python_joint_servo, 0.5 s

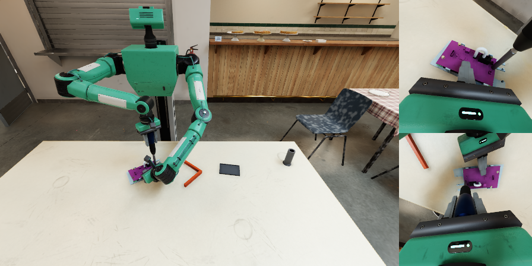R joints 91 10 -101 94 -92 78 43, 542 60 933, 4 2 -100, 65 -76 1, 37. L joints 59 13 -73 43 119 -90 71, 616 26 790, -55 -65 -52, -77 64 0, 0. Torso joints 648. Base. Camera 1297 309 1510, -83 0 -56, -1 100 1
right.servo_j([1.587, 0.182, -1.758, 1.634, -1.602, 1.362, 0.753])
right.gripper.move(0.037)
left.servo_j([1.031, 0.224, -1.279, 0.751, 2.085, -1.574, 1.240])
left.gripper.move(0.000)
torso.move(0.648)
base.move(0.000, 0.000, 0.000)

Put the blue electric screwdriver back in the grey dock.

right.servo_j([1.612, 0.187, -1.735, 1.642, -1.571, 1.387, 0.752])
right.gripper.move(0.000)
left.servo_j([1.029, 0.225, -1.284, 0.755, 2.078, -1.567, 1.242])
